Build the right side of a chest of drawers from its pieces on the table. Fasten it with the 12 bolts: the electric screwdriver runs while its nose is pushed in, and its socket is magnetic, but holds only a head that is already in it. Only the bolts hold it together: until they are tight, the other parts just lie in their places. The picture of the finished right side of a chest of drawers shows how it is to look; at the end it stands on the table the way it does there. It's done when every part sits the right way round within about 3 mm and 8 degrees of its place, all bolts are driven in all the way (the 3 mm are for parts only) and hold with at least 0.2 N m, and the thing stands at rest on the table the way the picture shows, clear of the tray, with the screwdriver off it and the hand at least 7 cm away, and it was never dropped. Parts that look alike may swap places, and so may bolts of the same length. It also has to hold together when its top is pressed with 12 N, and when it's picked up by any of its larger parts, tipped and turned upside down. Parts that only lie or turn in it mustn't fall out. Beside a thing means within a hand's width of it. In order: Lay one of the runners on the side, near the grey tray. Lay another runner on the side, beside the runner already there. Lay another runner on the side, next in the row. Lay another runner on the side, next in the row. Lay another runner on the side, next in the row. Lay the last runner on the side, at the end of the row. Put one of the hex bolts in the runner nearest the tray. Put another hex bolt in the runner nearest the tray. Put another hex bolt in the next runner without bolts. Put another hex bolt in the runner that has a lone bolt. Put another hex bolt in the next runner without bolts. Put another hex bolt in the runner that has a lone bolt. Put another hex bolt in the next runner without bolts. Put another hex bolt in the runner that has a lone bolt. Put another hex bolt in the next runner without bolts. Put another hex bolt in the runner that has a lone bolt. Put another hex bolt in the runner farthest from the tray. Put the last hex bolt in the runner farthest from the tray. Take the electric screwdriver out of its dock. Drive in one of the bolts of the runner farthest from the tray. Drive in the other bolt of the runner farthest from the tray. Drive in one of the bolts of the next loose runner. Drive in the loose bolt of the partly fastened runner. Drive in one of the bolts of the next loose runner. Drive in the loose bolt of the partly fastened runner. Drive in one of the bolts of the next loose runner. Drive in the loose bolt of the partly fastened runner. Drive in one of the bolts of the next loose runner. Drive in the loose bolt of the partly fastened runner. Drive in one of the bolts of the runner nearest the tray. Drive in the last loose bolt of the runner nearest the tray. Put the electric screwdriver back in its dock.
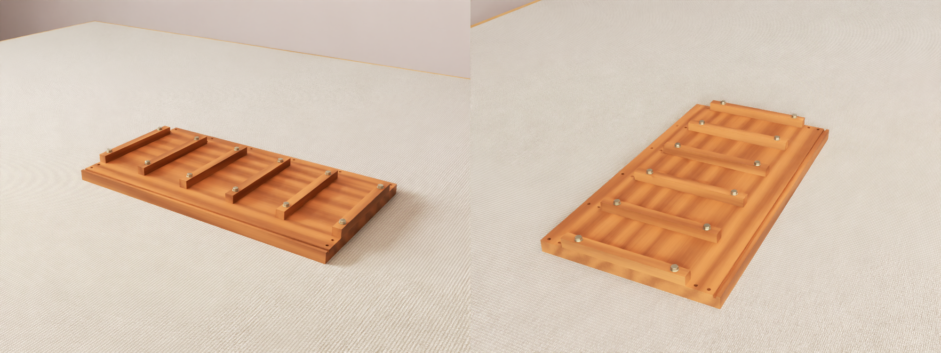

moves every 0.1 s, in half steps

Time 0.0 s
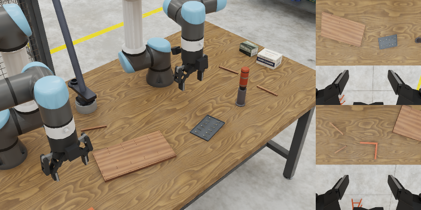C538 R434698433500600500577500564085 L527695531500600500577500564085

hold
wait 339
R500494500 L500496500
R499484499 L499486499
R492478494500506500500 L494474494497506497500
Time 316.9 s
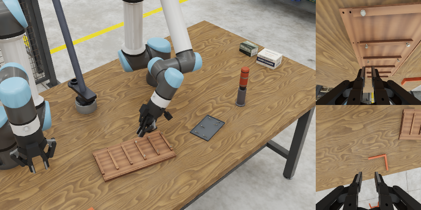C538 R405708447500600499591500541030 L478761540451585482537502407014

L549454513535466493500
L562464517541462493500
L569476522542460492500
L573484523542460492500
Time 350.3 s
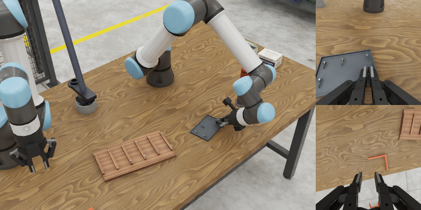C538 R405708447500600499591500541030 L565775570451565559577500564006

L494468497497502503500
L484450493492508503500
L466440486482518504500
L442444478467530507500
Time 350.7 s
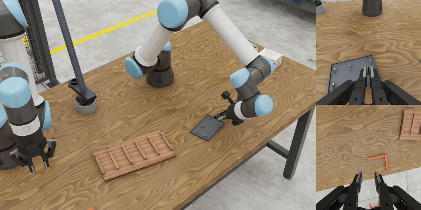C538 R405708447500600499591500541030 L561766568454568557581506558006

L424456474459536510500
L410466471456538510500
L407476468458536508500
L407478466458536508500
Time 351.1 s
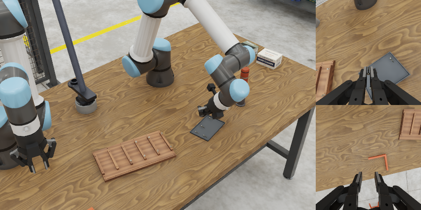C538 R405708447500600499591500541030 L542758562464581546593526528006

L407482466459536510500
L403488464459536510500
L401494468462532510500
L397496470460532511500
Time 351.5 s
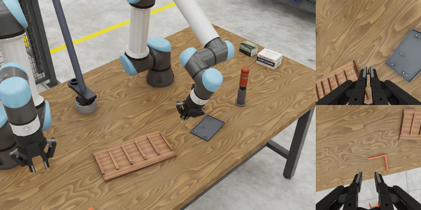C538 R405708447500600499591500541030 L521755554468590530593535493006

L394496467459534510500
L396494466460534508500
L397496464459534510500
L397502461458534511500
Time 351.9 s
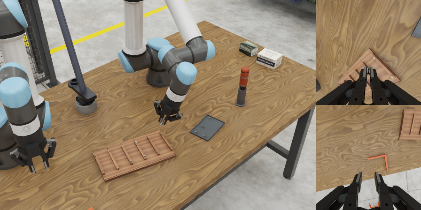C538 R405708447500600499591500541030 L501754548468594514586535463006

L397508461458534511500
L398512463458536511500
L401516466456538513500
L408524467456538513500
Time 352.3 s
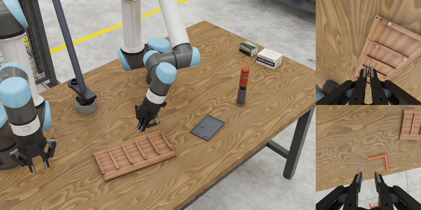C538 R405708447500600499591500541030 L476756539461592492566522428006

L421534471458534511500
L441546477465528510500
L462548484475520508500
L482540490
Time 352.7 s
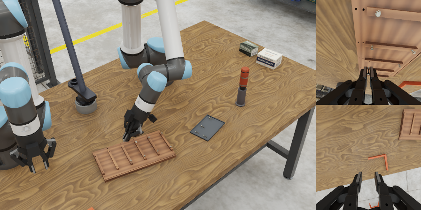C538 R405708447500600499591500541030 L462765534452585480546505412006

L496528496
hold
L501504499
L501500499499500499500
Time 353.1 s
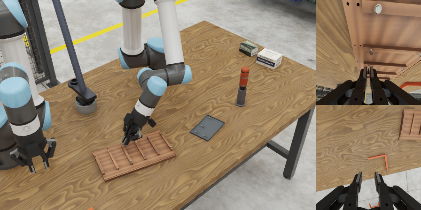C538 R405708447500600499591500541030 L461769534451585479546504411006

hold
L500500500
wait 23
L500502500
L500504497
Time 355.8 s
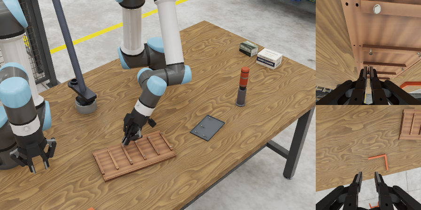C538 R405708447500600499591500541030 L461769534452585478546504411006

L501506499
L500504500
L499504501
hold
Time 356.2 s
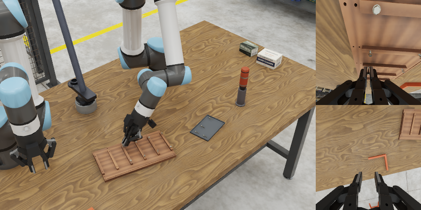C538 R405708447500600499591500541030 L461770533452585478546504411006

hold
L501500501
hold
L499502499
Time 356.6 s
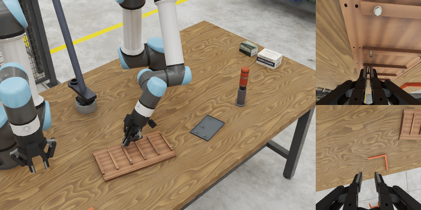C538 R405708447500600499591500541030 L461770534452585478546504411006

hold
L500504500
hold
hold
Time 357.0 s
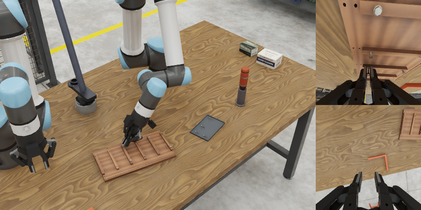C538 R405708447500600499591500541030 L461771534452585478546504411006

hold
hold
hold
hold
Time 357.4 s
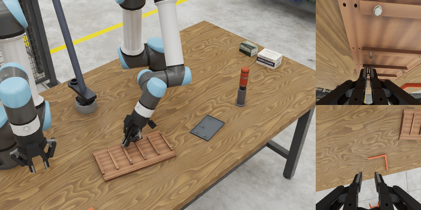C538 R405708447500600499591500541030 L461771534452585478546504411006

hold
hold
hold
hold
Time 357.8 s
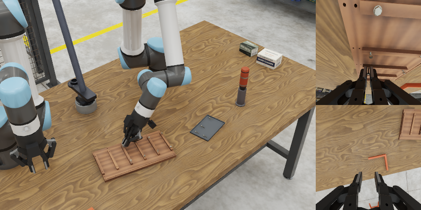C538 R405708447500600499591500541030 L461771534452585478546504411006

hold
hold
hold
hold
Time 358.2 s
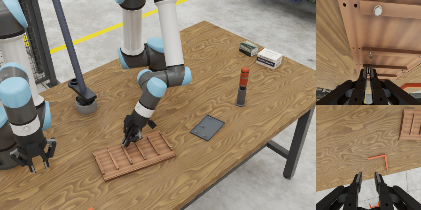C538 R405708447500600499591500541030 L461771534452585478546504411006

hold
hold
hold
hold
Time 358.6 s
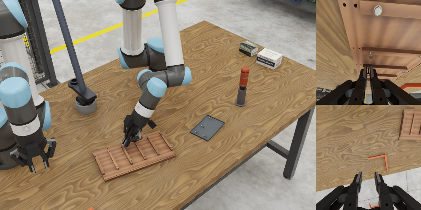C538 R405708447500600499591500541030 L461771534452585478546504411006

hold
hold
L500502500
hold
hold
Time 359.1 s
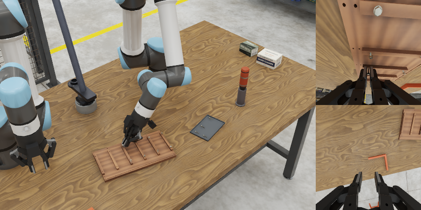C538 R405708447500600499591500541030 L461771534452585478546504411006

L500500500500500500514
L500500500500500500508
hold
hold
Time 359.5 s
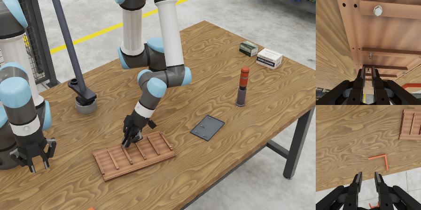C538 R405708447500600499591500541030 L461771534452585478546504411014

L500498500
L500486500
L503470500
L508452503500504494500
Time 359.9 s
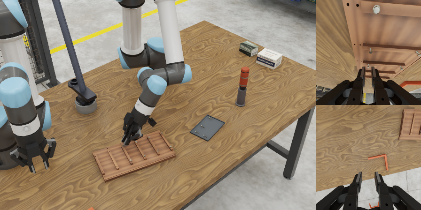C538 R405708447500600499591500541030 L462766534452585478546503411014

L518442507497512486500
L541448516496522473500
L562462523495530460500
L582472526493536453500
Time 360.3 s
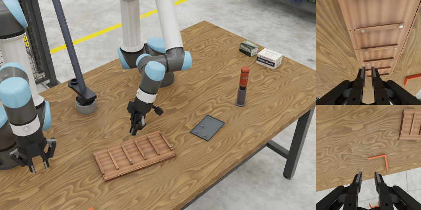C538 R405708447500600499591500541030 L472756537468593481528491405014

L595480527495536452500
L599488529495536452500
L597496530493536450500
L599500532493536450500
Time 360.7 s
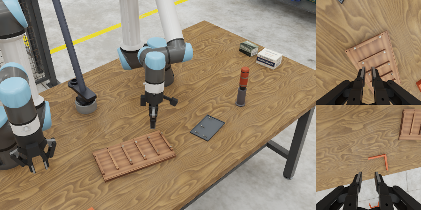C538 R405708447500600499591500541030 L493754544497598481496481402014

L603500533493536450500
L602504534493534450500
L599510534493534450500
L595516533493534450500
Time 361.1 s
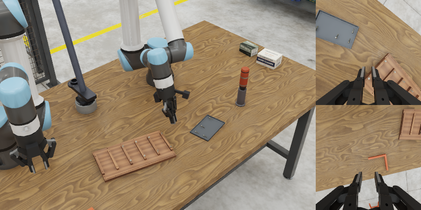C538 R405708447500600499591500541030 L515755551524593472464482408014

L595520533493536450500
L590528532493536450500
L579536526492532452500
L561550521493528459500
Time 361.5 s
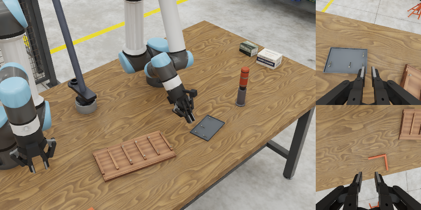C538 R405708447500600499591500541030 L533761557545579459437495422014

L538554513494520469500
L520546509496510482500
L507532504
L503516500
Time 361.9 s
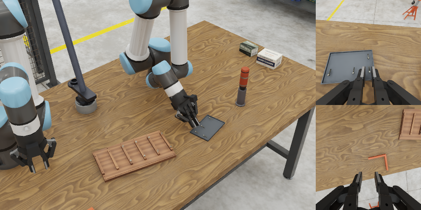C538 R405708447500600499591500541030 L536770559550573454432500427014

L500506500
hold
hold
hold
hold
L500500500
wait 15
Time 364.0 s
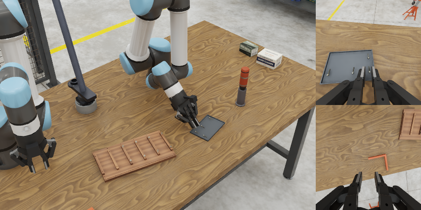C538 R405708447500600499591500541030 L536770559550573454432500427014

L500500500500500500497
L503506497
L504516493500498500500
L504522490
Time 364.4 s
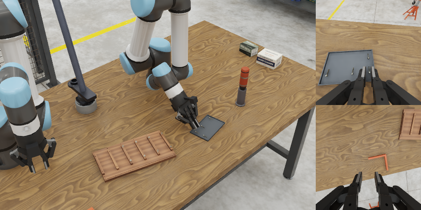C538 R405708447500600499591500541030 L537772558550573454432500426011

L500520492500498500500
L501514496
L506506503500500500503
L506504506
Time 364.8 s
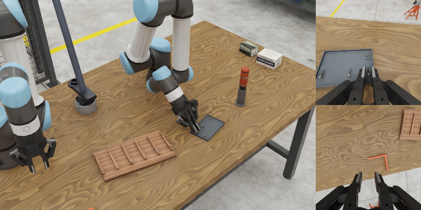C538 R405708447500600499591500541030 L538774557551573455433500426012

L503508503
L500506500500500500496
L500504500
hold
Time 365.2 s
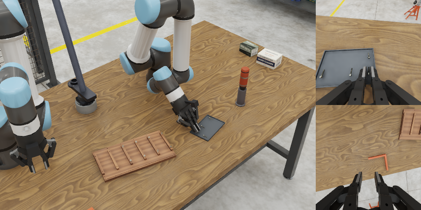C538 R405708447500600499591500541030 L538775558551573455433500426010

hold
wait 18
L500502500500500500495
L500502500500500500495
L500502500500500500495
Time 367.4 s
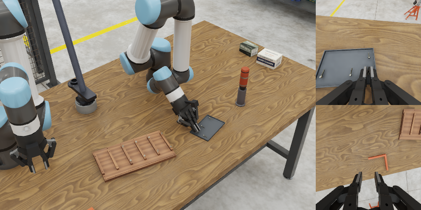C538 R405708447500600499591500541030 L538775558551573454433500426006

hold
hold
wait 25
L499500499
L499492499
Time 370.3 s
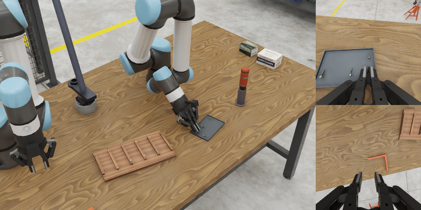C538 R405708447500600499591500541030 L538775558551573454433500426006

L496480499
L492458494501496504500
L483442489501490513500
L461440477504482527500
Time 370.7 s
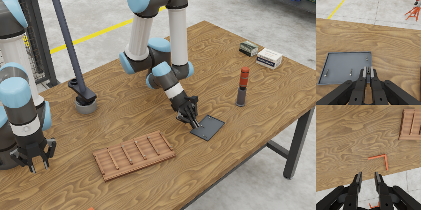C538 R405708447500600499591500541030 L536767556549575456436498423006

L438448466507472541500
L424460457510468547500
L414466453510468547500
L410474452510468547500
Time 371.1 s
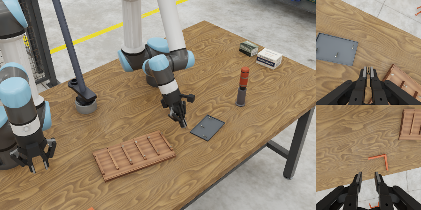C538 R405708447500600499591500541030 L520758547532590470458485411006

L413484451508470545500
L411490447507470547500
L411494444505470545500
L408494442505470545500
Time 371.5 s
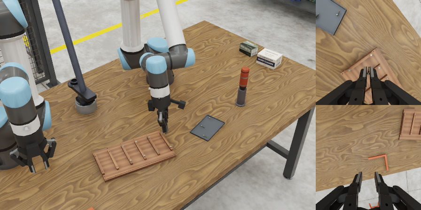C538 R405708447500600499591500541030 L501755535507598479487480403006

L410496443507472544500
L408498442507470547500
L413502443507470547500
L413506443505470548500
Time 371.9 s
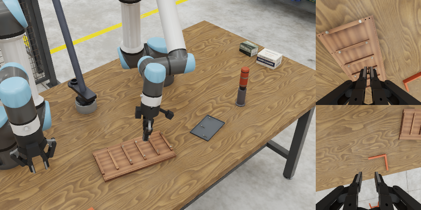C538 R405708447500600499591500541030 L481754523480596483515486402006

L415512443505468548500
L421522446505468548500
L422534450505468548500
L439544462504472541500
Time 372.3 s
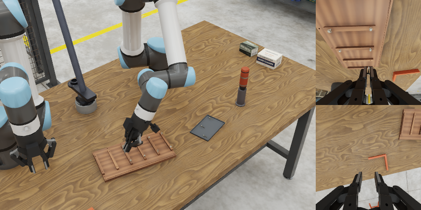C538 R405708447500600499591500541030 L463758511453586479541501409006

L461552474501478533500
L480548486498488518500
L494538494497496508500
L499522499
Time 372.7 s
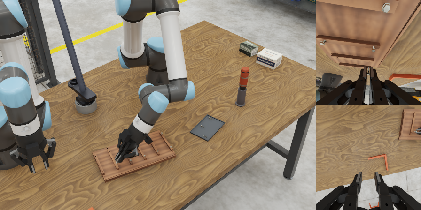C538 R405708447500600499591500541030 L457767507443579475550508414006

hold
hold
hold
hold
hold
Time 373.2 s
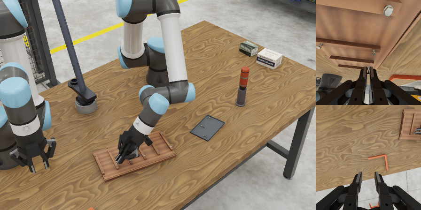C538 R405708447500600499591500541030 L457768507443578474550508414006

hold
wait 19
L501506499
L500510497
L499510499
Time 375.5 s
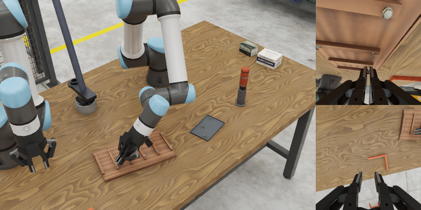C538 R405708447500600499591500541030 L457769507443578474550508414006

L500506500
L500504500
hold
L500502500
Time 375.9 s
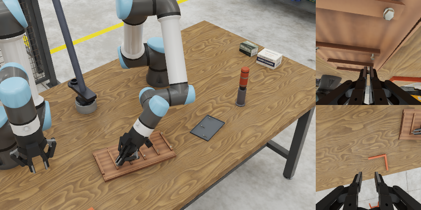C538 R405708447500600499591500541030 L457770507443578474550508414006

hold
L501502499
L500502497
L499502499
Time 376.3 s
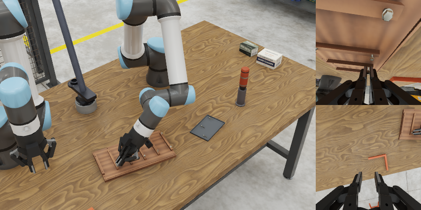C538 R405708447500600499591500541030 L457771507443578474550508414006

L500502500
L500502500
L499502501
hold
